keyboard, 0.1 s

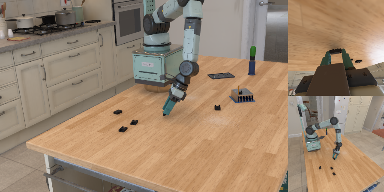R 78 606 1476, -48 88 0, 2 1 -100, 37. Camera 642, -1 34 94, 100 4 0

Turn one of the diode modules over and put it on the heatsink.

> a1 r1 s1 l4 x10
